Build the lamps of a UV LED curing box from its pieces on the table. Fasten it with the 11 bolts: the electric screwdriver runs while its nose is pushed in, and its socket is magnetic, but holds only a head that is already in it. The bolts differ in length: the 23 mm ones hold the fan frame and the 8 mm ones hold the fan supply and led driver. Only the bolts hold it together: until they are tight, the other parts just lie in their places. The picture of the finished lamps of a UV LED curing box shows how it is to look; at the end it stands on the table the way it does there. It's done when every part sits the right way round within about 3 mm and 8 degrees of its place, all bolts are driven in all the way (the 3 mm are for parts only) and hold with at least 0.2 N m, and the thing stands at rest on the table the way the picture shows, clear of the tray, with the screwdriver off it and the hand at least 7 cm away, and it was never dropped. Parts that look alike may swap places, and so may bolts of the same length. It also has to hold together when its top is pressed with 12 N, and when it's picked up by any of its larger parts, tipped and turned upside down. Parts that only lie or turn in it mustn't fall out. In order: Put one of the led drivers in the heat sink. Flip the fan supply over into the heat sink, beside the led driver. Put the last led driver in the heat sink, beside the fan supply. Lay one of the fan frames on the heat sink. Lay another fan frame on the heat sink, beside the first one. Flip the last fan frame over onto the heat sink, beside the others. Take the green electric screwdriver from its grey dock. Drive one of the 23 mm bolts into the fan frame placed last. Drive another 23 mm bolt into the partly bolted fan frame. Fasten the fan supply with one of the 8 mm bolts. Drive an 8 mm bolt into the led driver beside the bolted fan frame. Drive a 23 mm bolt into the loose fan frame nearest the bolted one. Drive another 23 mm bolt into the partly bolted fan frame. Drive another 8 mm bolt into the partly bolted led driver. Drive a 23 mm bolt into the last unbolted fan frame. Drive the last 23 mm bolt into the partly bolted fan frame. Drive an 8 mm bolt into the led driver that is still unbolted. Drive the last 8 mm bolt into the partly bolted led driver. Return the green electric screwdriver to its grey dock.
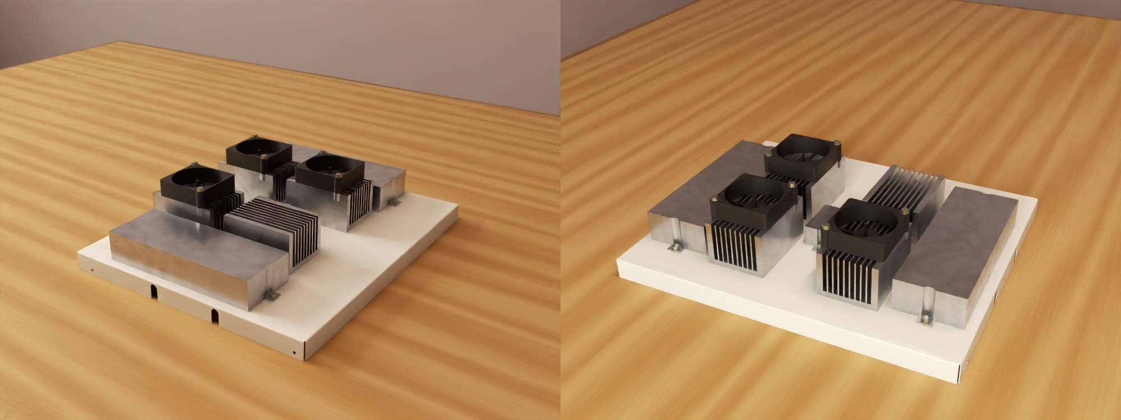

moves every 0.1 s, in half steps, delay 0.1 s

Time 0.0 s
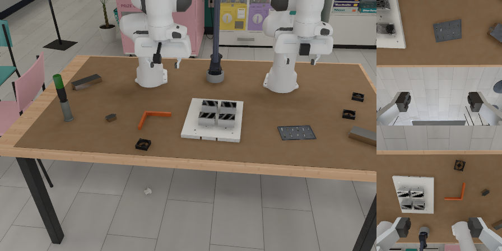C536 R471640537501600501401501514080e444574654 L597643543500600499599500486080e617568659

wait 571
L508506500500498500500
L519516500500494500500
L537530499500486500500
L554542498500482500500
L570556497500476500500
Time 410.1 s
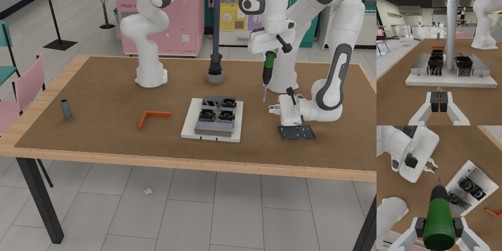C536 R576649568501600498409500460037e475594637 L580708566401501514514500599002e647598605

R524494482499516498500
R512494490
R503496497500502500500
hold
hold
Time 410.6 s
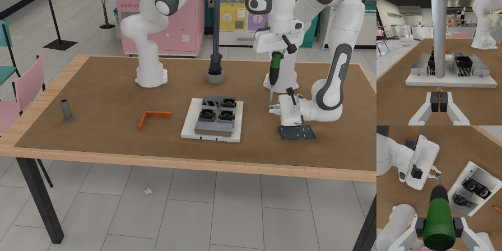C536 R581648565501600498405500469037e481601635 L580708566401501514514500599002e647598605

R500498500
hold
hold
hold
hold
R500496500
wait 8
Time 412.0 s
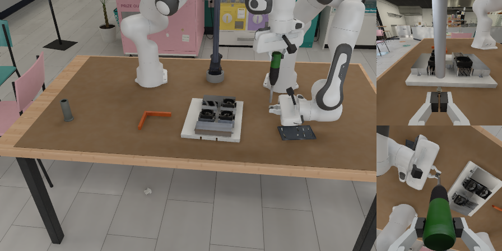C536 R581648565501600498405500469037e481601635 L580708566401501514514500599002e647598605

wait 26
R500498500
R500500500
R502502499
R502506499
R502510499
R501514497
R501514497
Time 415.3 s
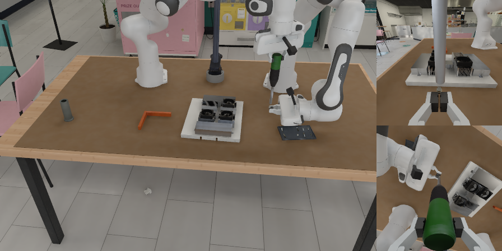C536 R581650565501600498405500469037e481602635 L580708566401501514514500599002e647598605

R501508497 L500498500
R502502499
hold
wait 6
R498498501
hold
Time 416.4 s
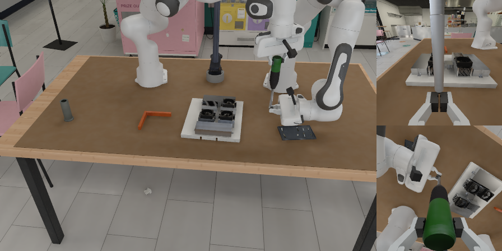C536 R581653565501600498405500469037e482602634 L580708566401501514514500599002e647597605

hold
hold
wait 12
R498498501
hold
R500500500
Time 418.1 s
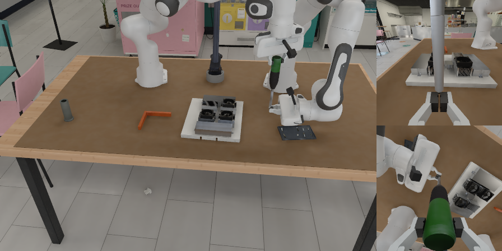C536 R581653565501600498405500469037e481602634 L580708566401501514514500599002e647597605

hold
hold
hold
R500500500
hold
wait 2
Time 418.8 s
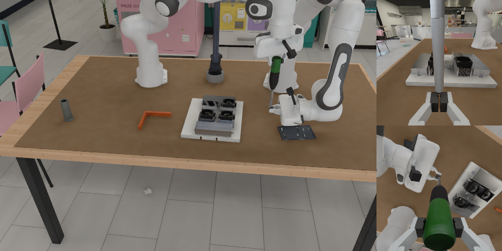C536 R581653565501600498405500469037e481602634 L580708566401501514514500599002e647597605

hold
hold
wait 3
Re506492513
Re506492513
Re505494511
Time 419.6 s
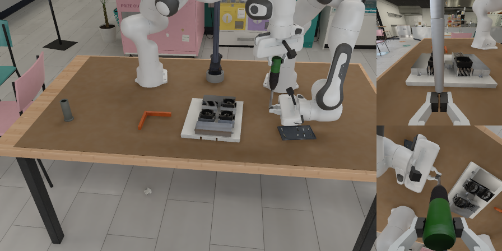C536 R581653565501600498405500469037e481602635 L580708566401501514514500599002e647597605

R500500500
hold
R500502500
R500504500
R500506500
R502508499500498500500
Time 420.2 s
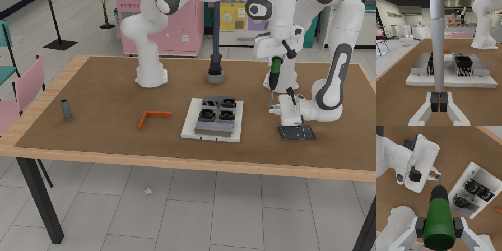C536 R581653565501600498405500469037e482601636 L580708566401501514514500599002e647598605

R502508499500494500500
R502508499499488498500
R503508501499480498500
R503506501499470498500
R502504499499464498500
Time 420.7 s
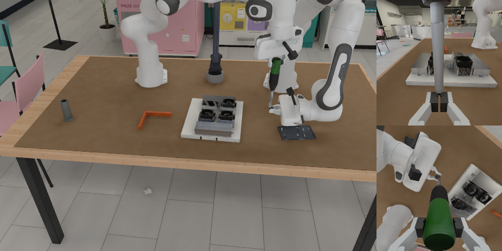C536 R581655565501600498408500461037e482602635 L580708566401501514514500599002e647598605

R502504499501462497500
R502506499501462497500
R503504501499460498500
R502504499499460498500
R502504499499460498500
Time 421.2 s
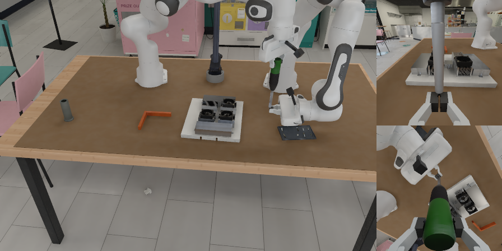C536 R582655565502600498427500431037e481602635 L580708566401501514514500599002e647598605

R500504500501460497500
R500504500499460498500
R502504499499460498500
R503506501500460500500
R502504499501462497500
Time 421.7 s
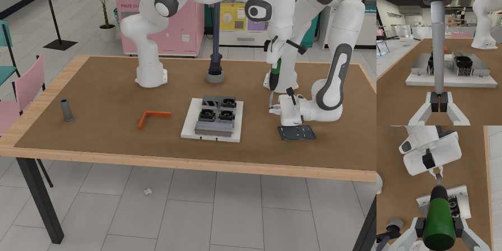C536 R582654565502600499457500410037e481602634 L580708566401501514514500599002e647598605

R500504500501466497500
R502504499499472498500
R502506499499480498500
R502504499499488498500
hold
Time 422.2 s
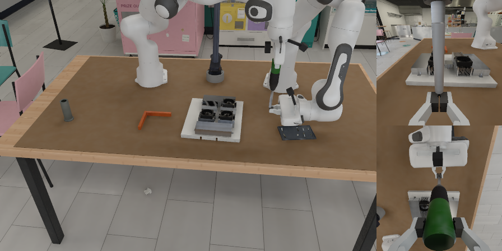C536 R582655565503600500484501401037e480603632 L580708566401501514514500599002e647598605

hold
hold
hold
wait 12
L498500501500500500512
hold
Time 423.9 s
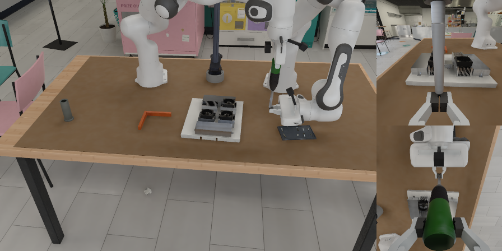C536 R582654565503600501486501401037e480603632 L580708566401501514514500599002e647598605

hold
hold
hold
hold
R500496500
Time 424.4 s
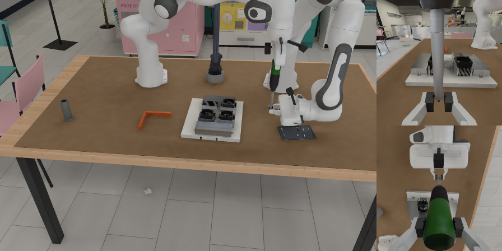C536 R582655565504600500486501401037e480603632 L580708566401501514514500599014e647598605

hold
L502500499
R500494500 L506500500
R498492501 L512498498
R488488502 L519496494
R476484503 L522492491
R453484502 L510482486
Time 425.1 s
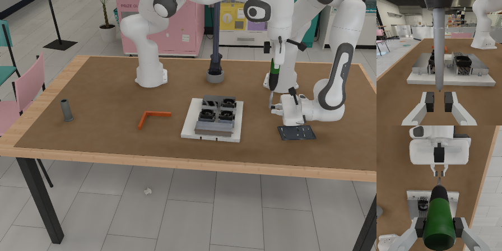C536 R581654566504600500486501401037e479602633 L583707565401501514514500599014e648597605

R432490504 L490470480500500500540
R413492504 L461456476500502500540
R406492506 L445448477500500500540
R401494506 L431440481500500500540
R401498504 L429440486500500500539
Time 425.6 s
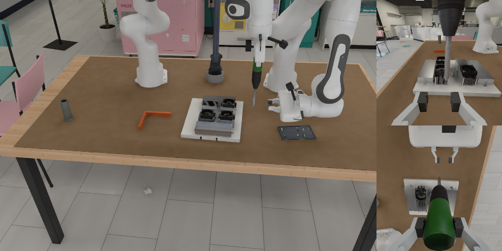C536 R561652567504600500486500401037e465588639 L575697560401501514514500599038e643592608

R403498505 L425440494
R405496504 L425442500
R403496505 L426442506
R405498504 L426442512
R416498505 L428440518
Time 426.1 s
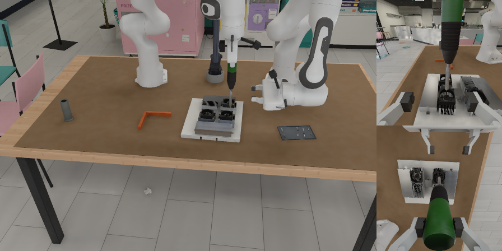C536 R536653568504600500486501401037e454576653 L556682560401501515515500599070e631583615

R428498505 L431442526
R449496505 L438448530
R470496503 L448454529
R488496502 L465468521
R496496499 L479480515
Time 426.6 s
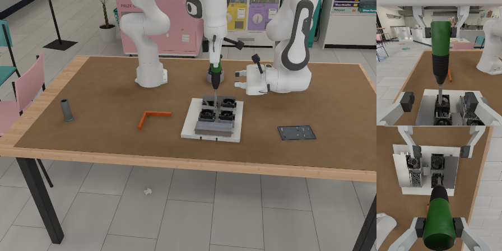C536 R521653569504600500486501401037e450572663 L540668566401501515515500599070e618575628

L494492506
L497496503
hold
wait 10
L497500499
L489500499
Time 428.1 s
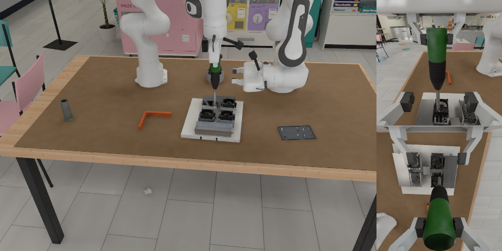C536 R521653569504600500486501401037e450572664 L538666567401501515515500599070e616573632

L479500500
L463498503501500502500
L451498505
L447498504
L451500505
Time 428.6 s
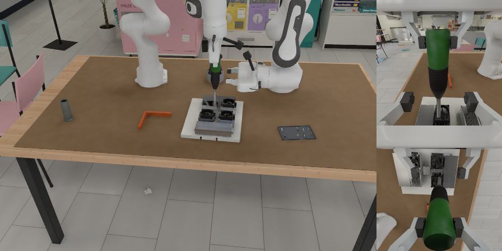C536 R521653569504600500486501401037e450572664 L531666568401500515515500599070e615574630

L458500505
L464500505
L472502504
L478502505e503504491
L484500503
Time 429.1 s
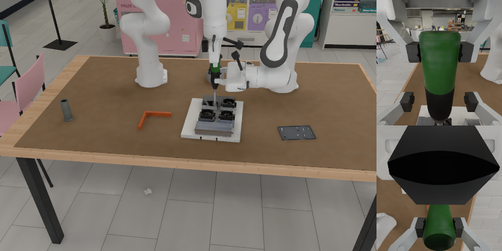C536 R521653569504600500486501401037e450572664 L520666569401500515515500599070e613575627

L492500500
L496500499
hold
hold
L501500502500500500460
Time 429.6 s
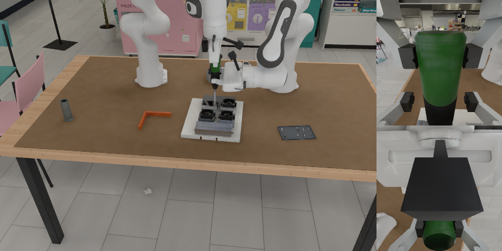C536 R521653569504600500486501401037e450572664 L518666569401500515515500599070e614576626

L501500502500500500460
L500500500500500500460
hold
hold
hold
L500500500500500500460
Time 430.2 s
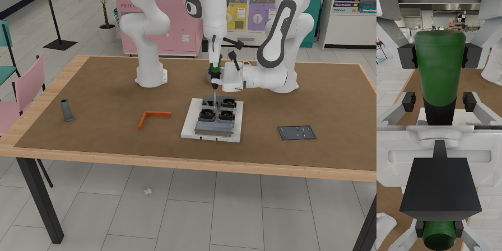C536 R521653569504600500486501401037e450572664 L518666569401500515515500599058e614576626

L500500500500500500460
L500498500500500500463
R501500502
hold
hold
hold
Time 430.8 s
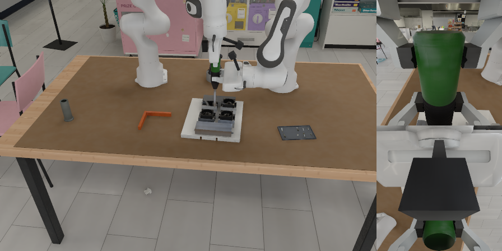C536 R521653569504600500486500401037e450572664 L518666569401500515515500599037e614576626

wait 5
R500500500500500500525
hold
hold
L500500500
hold
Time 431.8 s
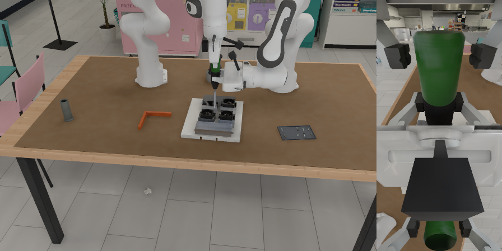C536 R521653569504600500486500401061e450572664 L518666569401500515515500599037e614576626

hold
R500498500
R500492500
R502480499
R500462500
R500450500
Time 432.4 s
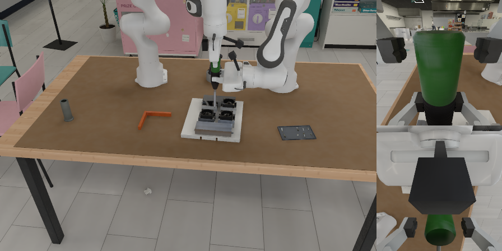C536 R521651569504600500486500401062e450572664 L518666569401500515515500599037e614576626

R500448500501500502500
R501460502502500506500
R499476503502500506500
R499488503501500504500
L501500502
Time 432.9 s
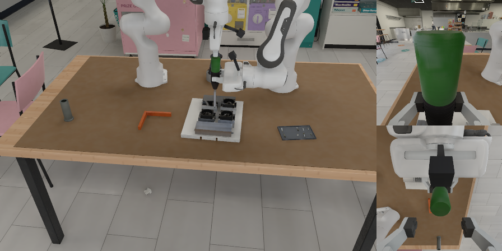C536 R521640569501600500486501401062e450571666 L518666569401500515515500599037e614576626

hold
L501500502
L501500502
L501500502499500498500
hold
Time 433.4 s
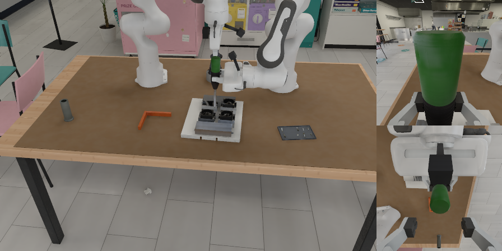C536 R521639569501600501486501401062e450571666 L518667570401500515515500599037e614576626

hold
hold
hold
hold
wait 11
R500502500
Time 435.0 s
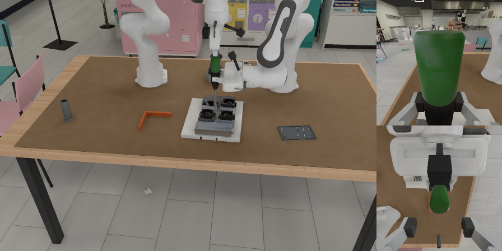C536 R521639569501600501486501401062e450571666 L518667570401501515515500599037e614576626

R500508500
R500518500
R498528501
R498534501
R498536501
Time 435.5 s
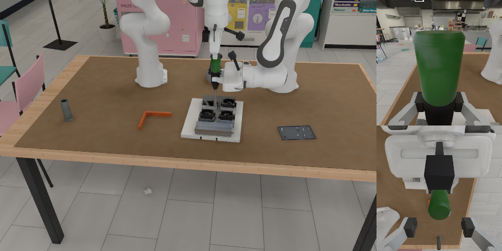C536 R521644570500600501486501401062e450572666 L518667570401501515515500599037e614576626

R502534499
R503532501
R502526499
R500520500
R499516498
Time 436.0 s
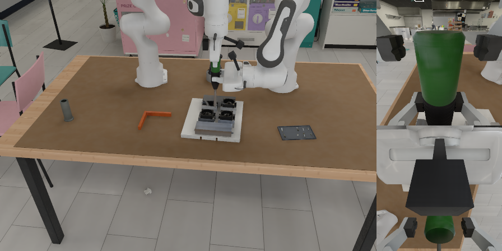C536 R521652569500600501485501401062e451572663 L518667570401501515515500599037e614576626

R500510500
hold
R500500500
hold
R499500498500500500460
R500500500500500500460
R500500500500500500460
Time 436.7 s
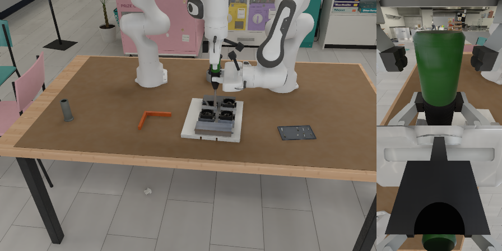C536 R521654569501600501486501401062e451572663 L518667570401501515515500599037e614576626

R500500500
R500500500500500500460
R500500500500500500463
hold
hold
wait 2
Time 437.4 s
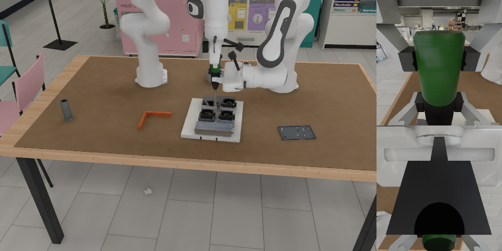C536 R521654569500600501486501401037e451572663 L518667570401501515515500599037e614576626

hold
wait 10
L500500500498500501525
hold
hold
hold
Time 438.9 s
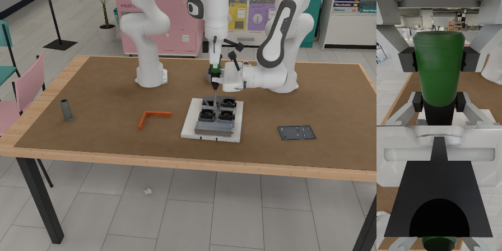C536 R521654569500600501486501401037e451572663 L518667570401501515515501599049e614576626

L502500499
L506500498
L514500498
L528500496
L542502493
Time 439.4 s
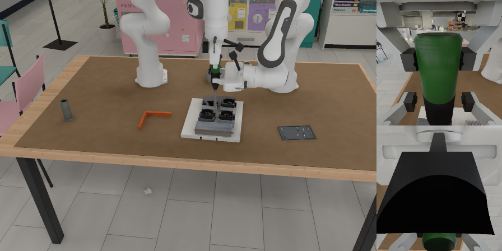C536 R521654569501600501486501401037e451572662 L519667570401501515515501599062e614575627

L558502490
L567502492
L567504486494500495500
L562512483489502491460
R506500505 L557520480483502484460
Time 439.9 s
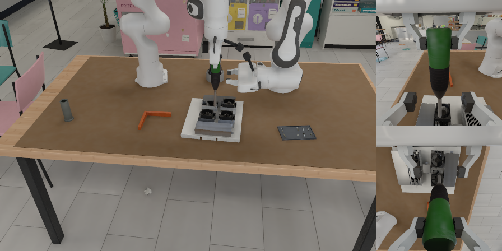C536 R521654569501600501486501401037e451572662 L534667567401502514514502599062e615574630

R512504513 L556528476477502480460
R530510528 L551530476474504477460
R545514545 L549534474473506473500
R552524553 L549536476471506473500
R550536547 L550536480471508473500
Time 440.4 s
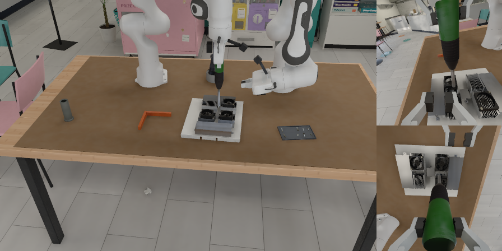C536 R527657575500600501485501401037e452572663 L548674561404523515519519596010e617573632

R536552535 L553536482473508473500
R523560520 L553534482473510473500
R511556509 L554534485475510472500
R503548503 L553534490475512472500
R500532500 L552534492475514472500
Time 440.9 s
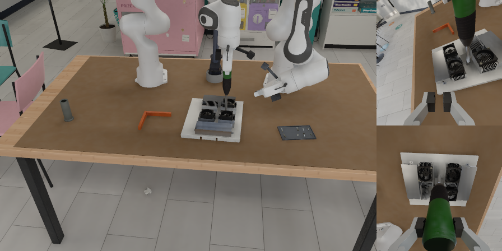C536 R535670583500600501485501401037e454574659 L562684556413548513533537587010e618573632

R498518501 L555536494475514472500
L555536495477514472500
L554536498477516474500
R499498498 L553536496479518473500
L555536495478518471500
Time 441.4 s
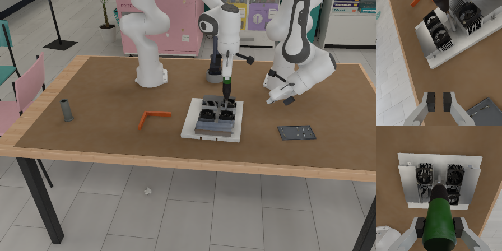C536 R535675583500600501486501401037e454575657 L577693555429570511554544571010e618573633

L555534495480520470500
L554532498481520472500
L554532500483520472500
L555532502483520472500
L556532504485522471500
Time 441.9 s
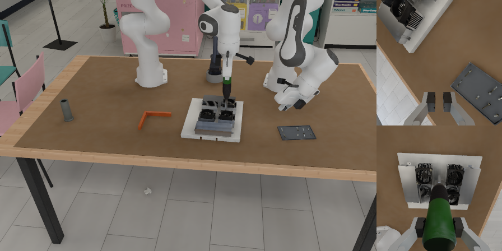C536 R535675583500600501485501401037e454575656 L592701554450586508576539552010e619573632

L556534504487522471500
L554534506487524471500
L555536508489524470500
L555534510489524470500
L555536510491524471500
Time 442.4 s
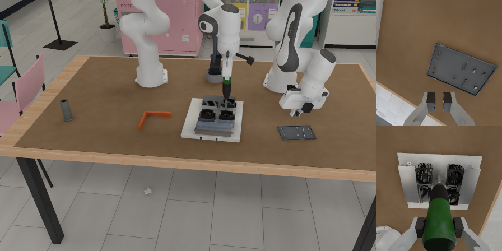C536 R535675583500600501485501401037e454575656 L606710554475597504593522529010e620574629

L551536509492522473500
L545538509495518476500
L531538507495514483500e518516469
L518540505496510489500
L509534503
